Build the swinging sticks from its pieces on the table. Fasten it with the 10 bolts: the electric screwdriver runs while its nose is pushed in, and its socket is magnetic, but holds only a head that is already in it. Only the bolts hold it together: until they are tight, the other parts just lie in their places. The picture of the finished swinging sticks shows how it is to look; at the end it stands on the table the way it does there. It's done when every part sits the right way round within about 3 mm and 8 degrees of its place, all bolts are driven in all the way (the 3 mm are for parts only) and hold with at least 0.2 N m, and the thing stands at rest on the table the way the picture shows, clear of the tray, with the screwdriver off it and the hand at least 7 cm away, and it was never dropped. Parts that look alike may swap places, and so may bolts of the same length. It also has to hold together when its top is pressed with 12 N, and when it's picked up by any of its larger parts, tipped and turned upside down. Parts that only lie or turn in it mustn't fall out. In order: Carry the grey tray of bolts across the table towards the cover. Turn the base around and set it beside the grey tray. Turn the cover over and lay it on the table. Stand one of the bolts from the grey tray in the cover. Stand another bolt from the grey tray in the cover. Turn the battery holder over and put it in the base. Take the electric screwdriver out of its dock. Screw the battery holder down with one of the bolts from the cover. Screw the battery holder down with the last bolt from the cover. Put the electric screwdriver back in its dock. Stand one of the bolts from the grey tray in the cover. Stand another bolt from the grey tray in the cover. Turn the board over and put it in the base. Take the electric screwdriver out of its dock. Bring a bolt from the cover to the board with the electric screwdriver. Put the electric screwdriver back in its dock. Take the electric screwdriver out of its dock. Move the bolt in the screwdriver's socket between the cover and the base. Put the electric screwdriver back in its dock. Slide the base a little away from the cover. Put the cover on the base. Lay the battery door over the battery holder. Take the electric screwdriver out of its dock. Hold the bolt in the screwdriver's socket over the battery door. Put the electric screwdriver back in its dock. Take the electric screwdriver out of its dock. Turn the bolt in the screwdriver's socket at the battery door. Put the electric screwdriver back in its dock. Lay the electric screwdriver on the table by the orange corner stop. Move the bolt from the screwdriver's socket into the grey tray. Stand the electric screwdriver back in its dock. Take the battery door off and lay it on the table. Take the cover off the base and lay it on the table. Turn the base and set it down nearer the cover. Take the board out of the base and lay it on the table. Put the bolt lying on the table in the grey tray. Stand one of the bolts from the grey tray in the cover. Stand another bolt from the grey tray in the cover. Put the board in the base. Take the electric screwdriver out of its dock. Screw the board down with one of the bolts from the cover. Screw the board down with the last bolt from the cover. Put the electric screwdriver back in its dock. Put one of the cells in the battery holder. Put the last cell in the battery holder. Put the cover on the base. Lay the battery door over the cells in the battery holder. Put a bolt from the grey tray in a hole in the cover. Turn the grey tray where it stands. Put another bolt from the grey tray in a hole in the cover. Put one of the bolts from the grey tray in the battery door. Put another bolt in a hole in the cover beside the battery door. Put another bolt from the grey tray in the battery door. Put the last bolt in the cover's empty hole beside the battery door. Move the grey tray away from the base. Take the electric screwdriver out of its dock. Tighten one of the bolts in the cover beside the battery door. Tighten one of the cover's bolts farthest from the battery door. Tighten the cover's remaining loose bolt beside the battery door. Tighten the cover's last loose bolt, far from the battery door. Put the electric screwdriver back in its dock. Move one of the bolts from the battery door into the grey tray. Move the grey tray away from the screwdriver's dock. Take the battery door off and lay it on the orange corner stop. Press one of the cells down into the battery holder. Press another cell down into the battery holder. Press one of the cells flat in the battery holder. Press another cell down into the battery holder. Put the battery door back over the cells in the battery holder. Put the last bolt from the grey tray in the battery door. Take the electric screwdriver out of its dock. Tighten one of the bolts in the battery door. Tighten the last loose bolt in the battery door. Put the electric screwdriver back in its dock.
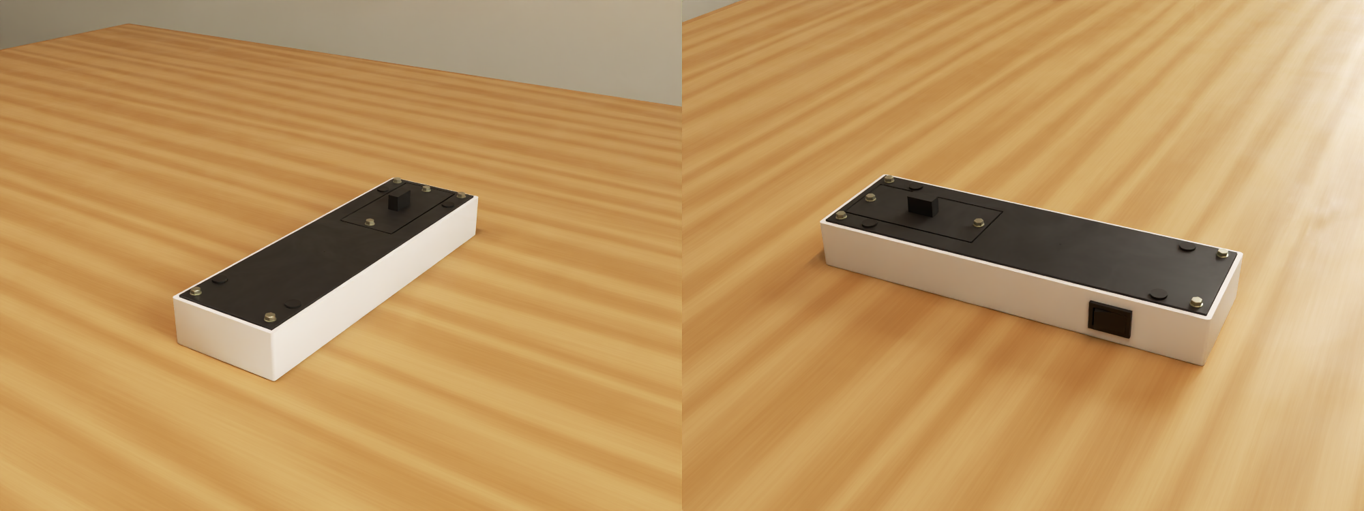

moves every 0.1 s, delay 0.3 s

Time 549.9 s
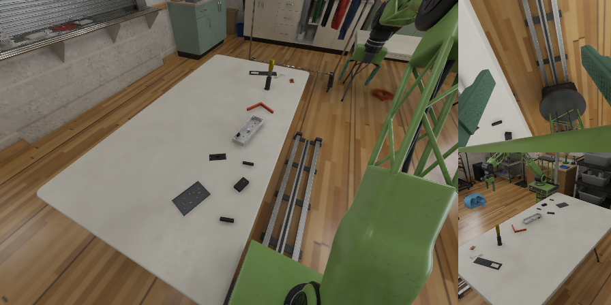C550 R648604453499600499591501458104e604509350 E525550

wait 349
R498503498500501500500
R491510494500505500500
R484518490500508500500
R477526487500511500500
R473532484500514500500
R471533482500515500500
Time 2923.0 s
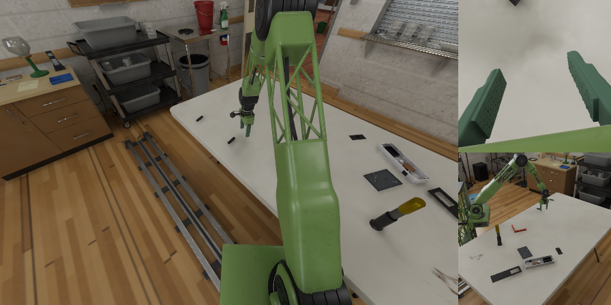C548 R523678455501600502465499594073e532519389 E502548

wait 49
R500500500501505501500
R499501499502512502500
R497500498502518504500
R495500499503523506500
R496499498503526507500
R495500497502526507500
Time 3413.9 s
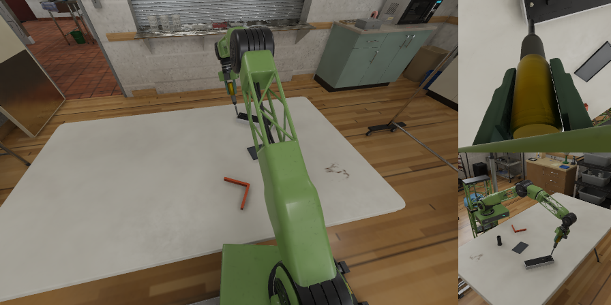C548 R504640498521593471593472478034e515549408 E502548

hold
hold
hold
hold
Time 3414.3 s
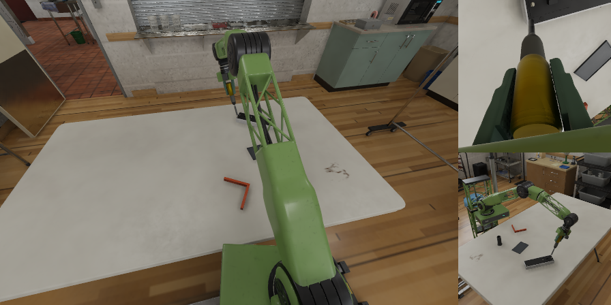C548 R503641499523593470593470478034e514551409 E502548

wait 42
R500501499
R501503497
R501503497
R501502498
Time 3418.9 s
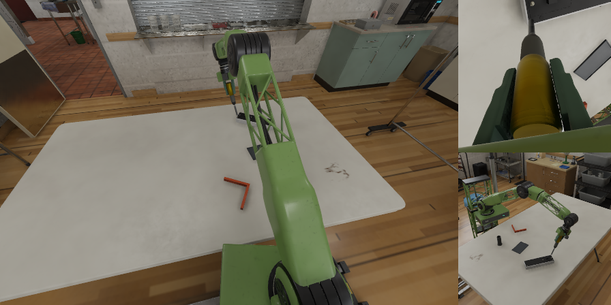C548 R503641499523593470593470478034e514551409 E502548

hold
hold
hold
hold
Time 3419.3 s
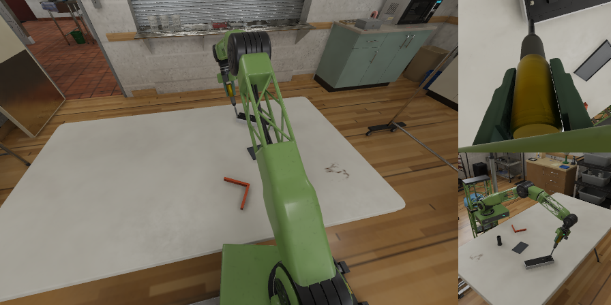C548 R503643498523593470593470478034e514550408 E502548

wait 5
R500499499
hold
R500499499
R500499499
hold
hold
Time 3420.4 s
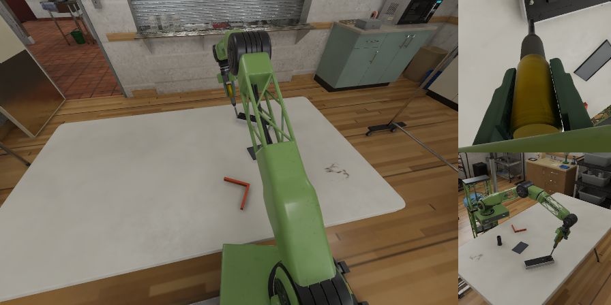C548 R503642497523593470593470478034e514550408 E502548

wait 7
R500501501
R500502501
R500503501
R500502500
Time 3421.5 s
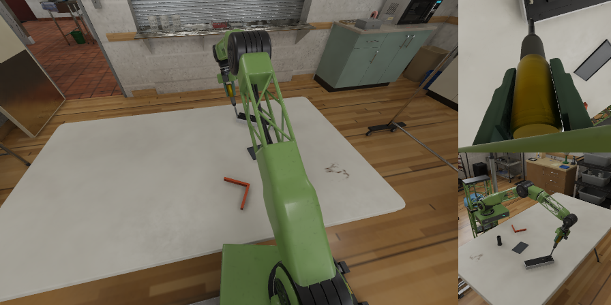C548 R503642497523593470593470478034e514549408 E502548

hold
R500500499
R500499500
R500498500
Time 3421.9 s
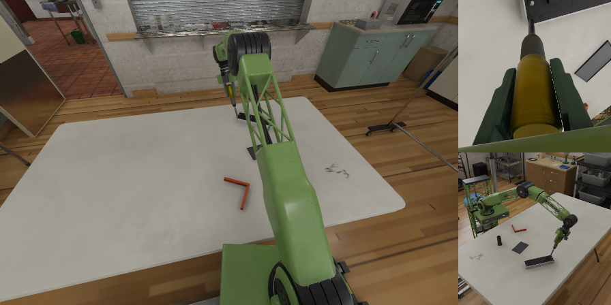C548 R503644497523592470593470478034e514550408 E502548

R501499500
R501500500
hold
hold
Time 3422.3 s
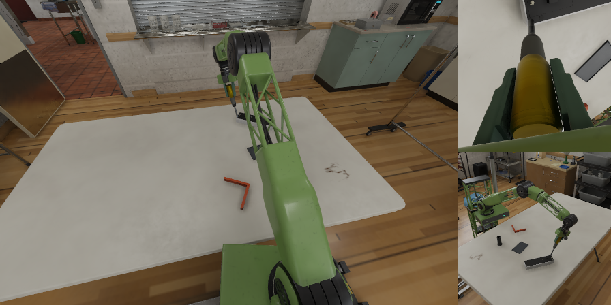C548 R503644497523593470593470478034e514550408 E502548

hold
hold
hold
hold
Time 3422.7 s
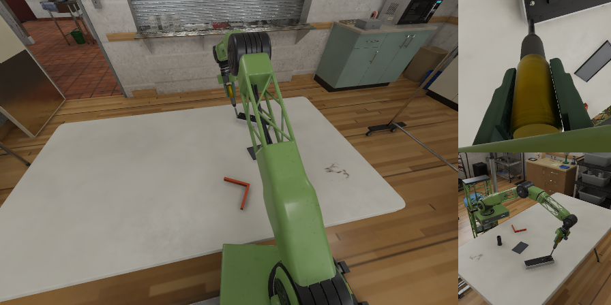C548 R504644497523593470593470478034e514550409 E502548

R503499498502500502500
R508498496504500506500
R512497494505500509500
R512497493505500509500
